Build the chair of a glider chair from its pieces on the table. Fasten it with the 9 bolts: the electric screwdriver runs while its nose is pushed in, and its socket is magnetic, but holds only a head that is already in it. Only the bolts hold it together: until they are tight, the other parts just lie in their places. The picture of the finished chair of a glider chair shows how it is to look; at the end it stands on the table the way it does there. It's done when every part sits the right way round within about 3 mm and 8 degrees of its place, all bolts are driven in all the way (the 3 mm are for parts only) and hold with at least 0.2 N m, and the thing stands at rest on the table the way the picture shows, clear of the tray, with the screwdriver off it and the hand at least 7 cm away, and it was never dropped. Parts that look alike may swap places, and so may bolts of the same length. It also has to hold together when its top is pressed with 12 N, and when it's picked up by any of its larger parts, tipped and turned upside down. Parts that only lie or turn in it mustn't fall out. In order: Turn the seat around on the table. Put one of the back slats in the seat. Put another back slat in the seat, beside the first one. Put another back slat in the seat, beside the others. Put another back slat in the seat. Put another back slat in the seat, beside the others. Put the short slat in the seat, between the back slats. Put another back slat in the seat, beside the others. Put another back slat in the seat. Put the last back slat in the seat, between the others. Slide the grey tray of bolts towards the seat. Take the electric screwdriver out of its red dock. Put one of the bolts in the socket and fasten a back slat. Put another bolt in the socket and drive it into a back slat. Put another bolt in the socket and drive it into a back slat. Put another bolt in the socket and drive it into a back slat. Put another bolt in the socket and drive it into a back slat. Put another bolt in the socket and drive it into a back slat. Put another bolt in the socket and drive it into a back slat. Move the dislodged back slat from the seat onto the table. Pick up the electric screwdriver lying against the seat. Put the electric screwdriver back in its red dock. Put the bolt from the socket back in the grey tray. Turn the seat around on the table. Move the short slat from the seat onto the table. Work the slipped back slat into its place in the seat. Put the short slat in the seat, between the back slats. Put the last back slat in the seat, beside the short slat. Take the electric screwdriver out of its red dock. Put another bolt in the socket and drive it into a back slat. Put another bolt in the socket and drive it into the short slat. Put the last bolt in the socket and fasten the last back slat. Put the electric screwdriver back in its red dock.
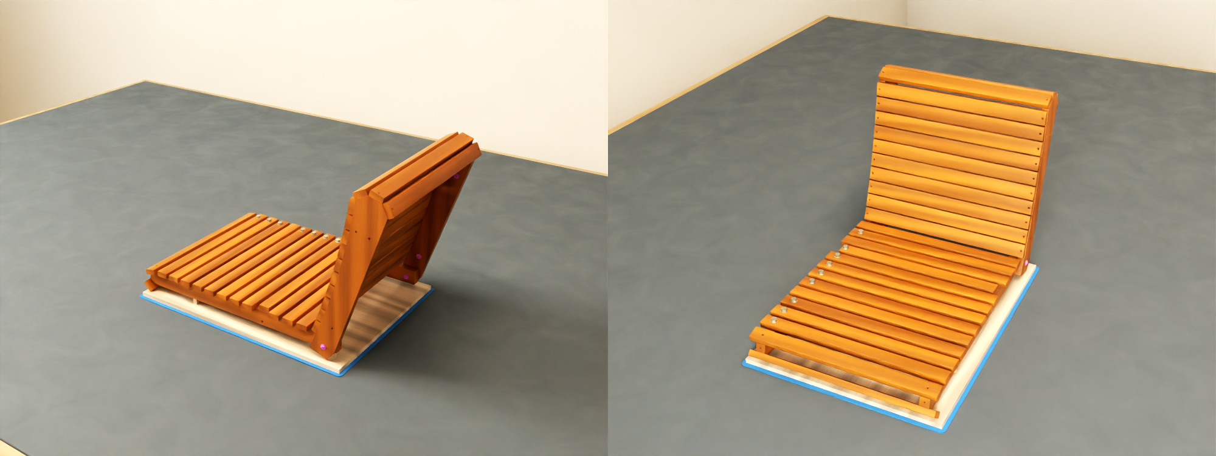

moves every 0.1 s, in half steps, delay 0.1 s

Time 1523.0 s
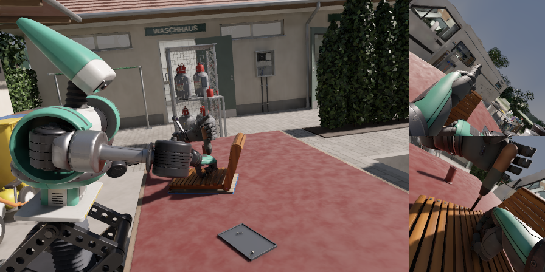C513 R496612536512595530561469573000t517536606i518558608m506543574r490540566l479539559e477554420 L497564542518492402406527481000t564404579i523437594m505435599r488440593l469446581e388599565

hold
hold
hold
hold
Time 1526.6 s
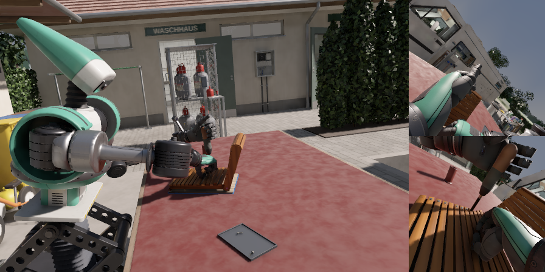C513 R496612536512595530561469573000t517536606i518558608m506543574r490540566l479539559e477554420 L497564542518492402406527481000t564404579i523437594m505435599r488440593l470446581e388599565

hold
hold
hold
Li500497502m500498502r500498503l500499500
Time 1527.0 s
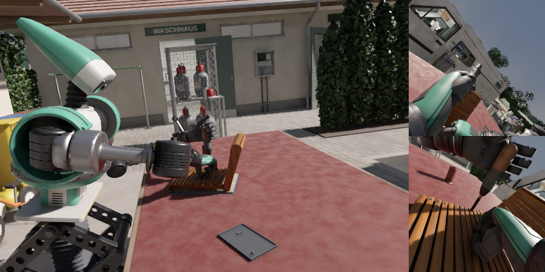C513 R496612536512595530561469573000t518536606i518558608m506543574r490540566l479539559e477554420 L497564542518492402406527481000t564404579i523437594m505435599r488440593l470445581e388599565

Li500484510m500482511r499487509l502489509
Li500484510m500482511r499486512l502487509
Li500486507m500485508r499486508l502487507
Lr500492504l499492503
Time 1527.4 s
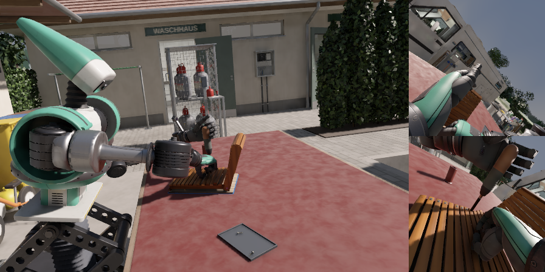C513 R496612536512595530561469573000t517536606i518558608m506543574r490540566l479539559e477554420 L497564542518492402406527481000t564404579i523423604m505419610r487428604l472435589e388599565

Ll498498501
Lr500498500
L504500505l498502500
Rt500499500 L506500513
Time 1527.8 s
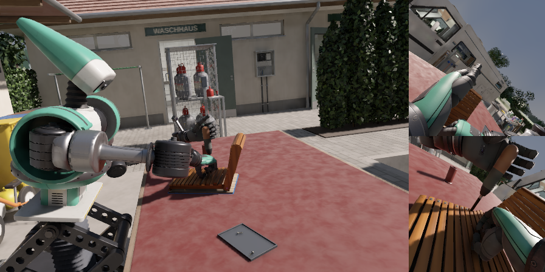C513 R496612536512595530561469573000t517536606i518558608m506543574r490540566l479539559e477554420 L497564542518492402406527481000t564404579i523419605m505416611r487422606l470431591e387599565

L509500527
L511500541
L518500560
L524500573
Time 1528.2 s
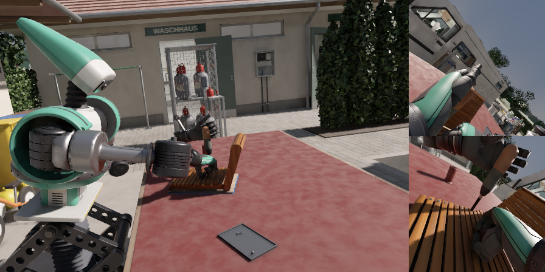C513 R496612536512595530561469573000t518536606i518558608m506543574r490540566l479539559e477554420 L499564550518492402406527481000t564404579i523419605m505416611r487422606l469432591e391598567

Rt500499501 L524500576
L522500569
L511514560502502508500
L498530554504508519500
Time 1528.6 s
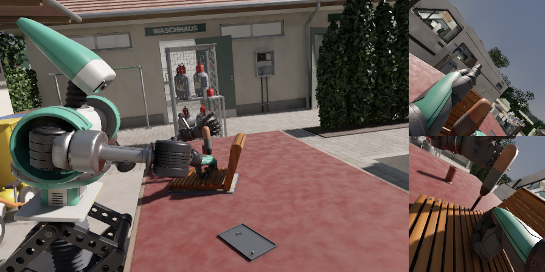C513 R496612536512595530561470573000t518536606i518558608m506543574r490540566l479539559e477554420 L503564563518492402406527481000t564404579i523419605m505416611r487422606l469432591e397595570

L488540537505510525500e491470535
L484538518505508522500
L482536502504506519500
L483532501503506517500
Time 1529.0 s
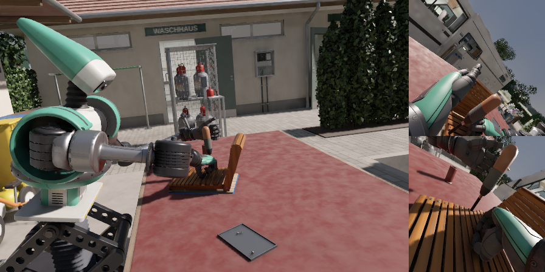C513 R496612536512595530561470573000t518536606i518558608m506543574r490540566l479539559e477554420 L500572569513497401402513487000t564404579i523419605m505416611r487422606l469432591e397590576

L488522500
L494510501502502504500
hold
L500500500
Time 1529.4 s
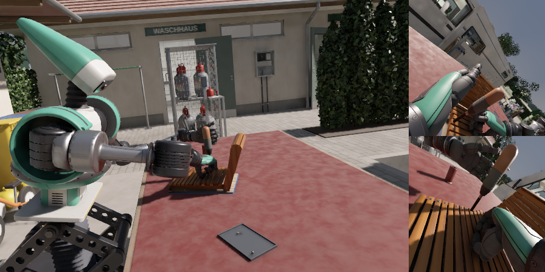C513 R496612536512595530561470573000t518536606i518558608m506543574r490540566l479539559e477554420 L498576569511500401401507489000t564404579i523419605m505416611r487422606l469432591e395589577

hold
hold
hold
Rt499499501
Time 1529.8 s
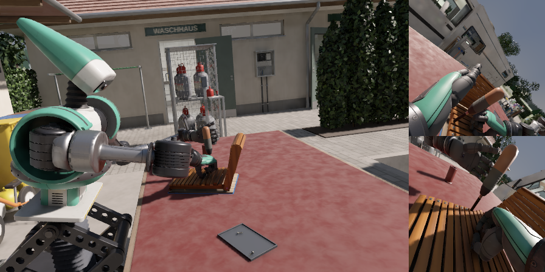C513 R496612536512595530561469573000t518536606i518558608m506543574r490540566l479539559e477554420 L498576569510500401401507490000t564404579i523419605m505416611r487422606l469432591e395589577

hold
hold
Rt499499500
hold
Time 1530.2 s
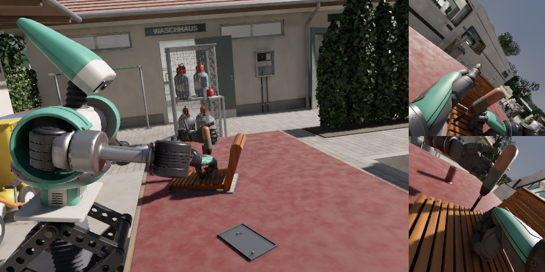C513 R496612536512595530561469573000t517536606i518558608m506543574r490540566l479539559e477554420 L498576569510500401401507490000t564404579i523419605m505416611r487422606l469432591e395589577

hold
hold
hold
Rt500499501
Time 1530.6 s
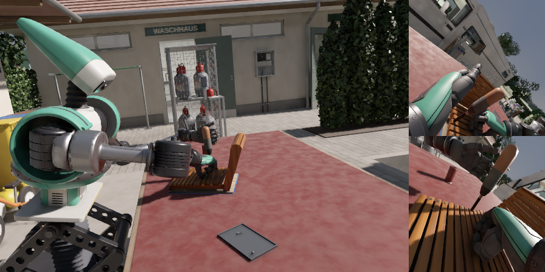C513 R496612536512595530561470573000t517536606i518558608m506543574r490540566l479539559e477554420 L498576569510500401401507490000t564404579i523419605m505416611r487422606l469432591e395589577

hold
hold
hold
Rt500500501
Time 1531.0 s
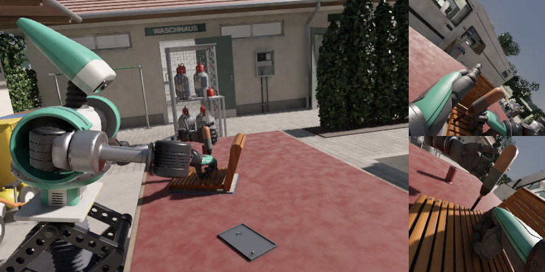C513 R496612536512595530561470573000t517536606i518558608m506543574r490540566l479539559e477554420 L498576569510500401401507490000t564404579i523419605m505416611r487422606l469432591e395589577

hold
hold
hold
hold
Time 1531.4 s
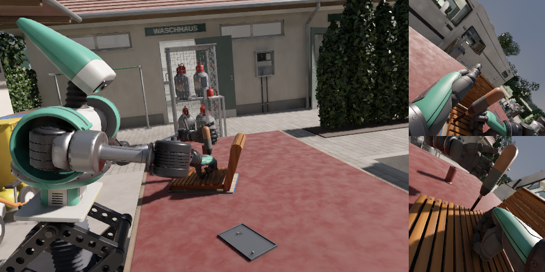C513 R496612536512595530561469573000t518536606i518558608m506543574r490540566l479539559e477554420 L498576569510500401401507490000t564404579i523419605m505416611r487422606l469432591e395589577

hold
hold
hold
hold
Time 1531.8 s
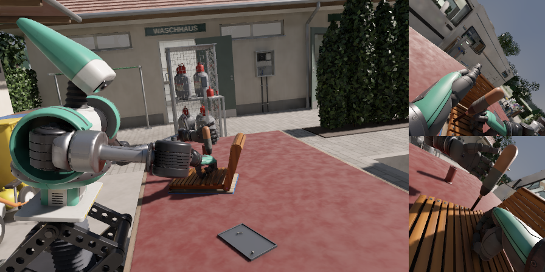C513 R496612536512595530561469573000t518536606i518558608m506543574r490540566l479539559e477554420 L498576569510500401401507490000t564404579i523419605m505416611r487422606l469432591e395589577

hold
Rt500499501
hold
hold
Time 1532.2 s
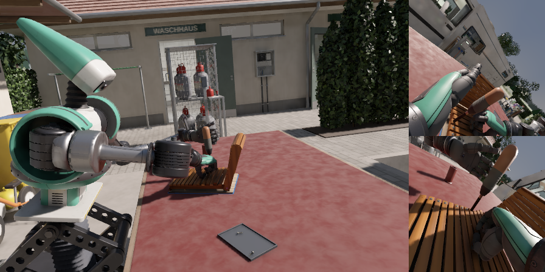C513 R496612536512595530561469573000t518536606i518558608m506543574r490540566l479539559e477554420 L498576569510500401401507490000t564404579i523419605m505416611r487422606l469432591e395589577

hold
hold
hold
hold
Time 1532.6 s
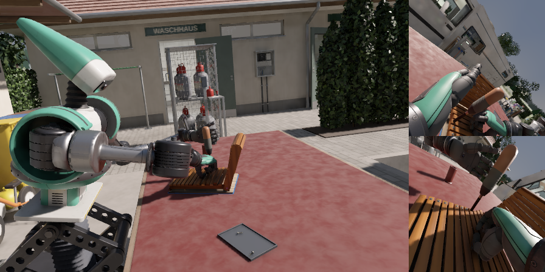C513 R496612536512595530561469573000t518536606i518558608m506543574r490540566l479539559e477554420 L498576569510500401401507490000t564404579i523419605m505416611r487422606l469432591e395589577

hold
Rt499499500
hold
hold
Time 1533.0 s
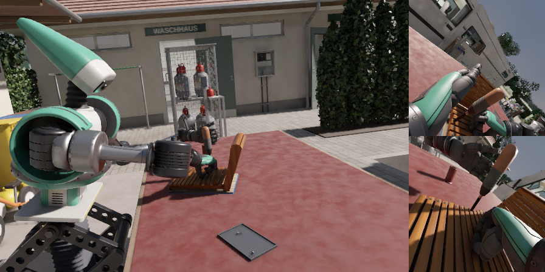C513 R496612536512595530561469573000t518536606i518558608m506543574r490540566l479539559e477554420 L498576569510500401401507490000t564404579i523419605m505416611r487422606l469432591e395589577

hold
hold
Rt500499501
hold
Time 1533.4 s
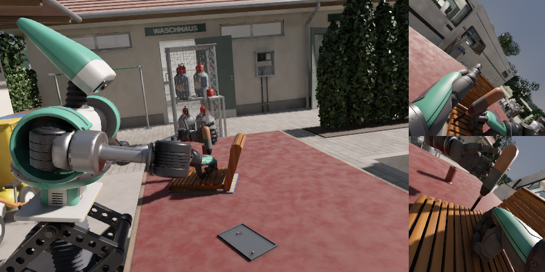C513 R496612536512595530561469573000t517536606i518558608m506543574r490540566l479539559e477554420 L498576569510500401401507490000t564404579i523419605m505416611r487422606l469432591e395589577

Li500500501
Lt509511507i500497508m500498502r500500501
Lt512539526i499489517m499494507r500498504l500498503
Lt494570541i499480518m499489510r500486512l501488511
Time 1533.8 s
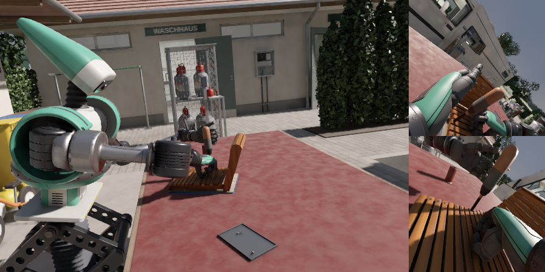C513 R496612536512595530561469573000t517536606i518558608m506543574r490540566l479539559e477554420 L498576569510500401401507490000t569409583i523417610m505415612r487421606l469432591e395589577

Lt455589538i498482511m499482511r500477514l502472513
Lt445569522i499491504m500488507r501477510l503468506
Lt455543504i499496500m500493503r501488504l502477499
Lt479519496m500496501r501496501l502492498
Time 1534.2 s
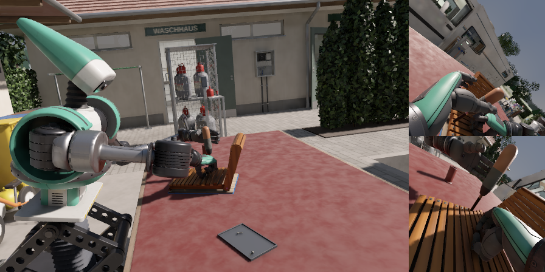C513 R496612536512595530561469573000t517536606i518558608m506543574r490540566l479539559e477554420 L498576569510500401401507490088t530500626i521396625m504397624r487397621l471400604e395589577

Lt491509497r500498500l501498500
hold
hold
Lt499500500
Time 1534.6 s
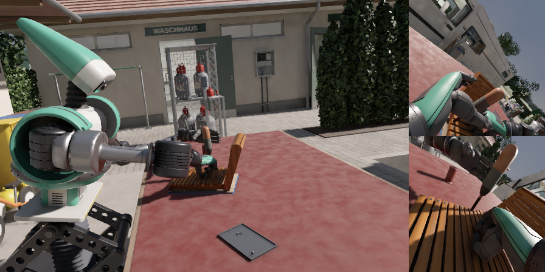C513 R496612536512595530561469573000t517536606i518558608m506543574r490540566l479539559e477554420 L498576569510500401401507490096t516513623i521395624m504394625r488394621l472397603e395589577

hold
Lt499489502i500508501m500505500r500506500l500504502
Rt500499501 Lt500484502i500514501m500511500r500512500l500509504
Lt500484501i500514500m500512500r500513500l500510505
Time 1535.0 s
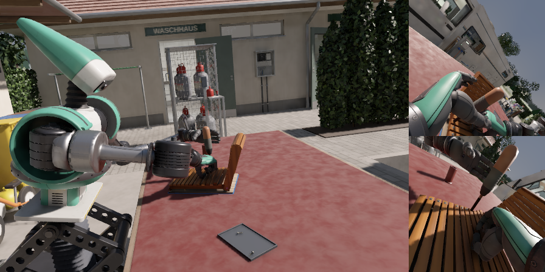C513 R496612536512595530561469573000t517536606i518558608m506543574r490540566l479539559e477554420 L498576569510500401401507490094t515507624i521400625m504397625r488397621l473400605e395589577

Lt500490500i500510500m500512500r500513500
Lt500497500m500505500r500506500l500503501
Lt500498500m500505500r500504500
Lt500499500m500503500
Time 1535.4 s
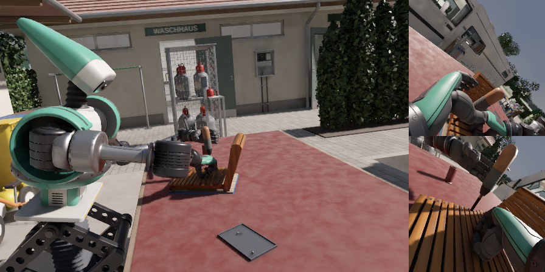C513 R496612536512595530561469573000t518536606i518558608m506543574r490540566l479539559e477554420 L498576569510500401401507490069t515495625i521412625m504409625r488411621l473409609e395589577

hold
hold
hold
hold
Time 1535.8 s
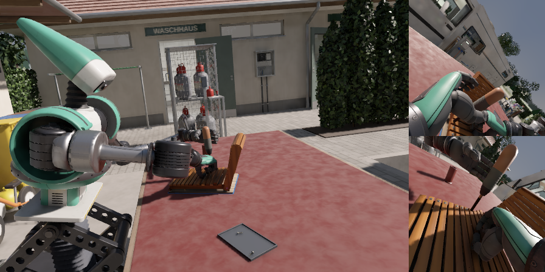C513 R496612536512595530561469573000t518536606i518558608m506543574r490540566l479539559e477554420 L498576569510500401401507490066t515494625i521413626m504412625r488412621l473410609e395589577

hold
hold
hold
hold
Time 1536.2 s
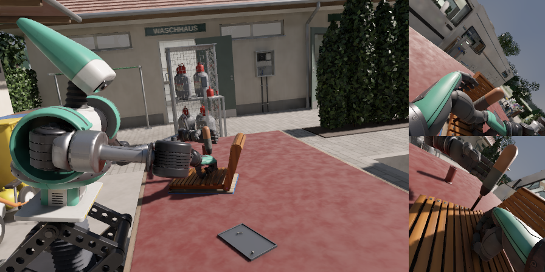C513 R496612536512595530561469573000t518536606i518558608m506543574r490540566l479539559e477554420 L498576569510500401401507490066t515494625i521413626m504412625r488412621l473410609e395589577

hold
Rt501499500
hold
hold
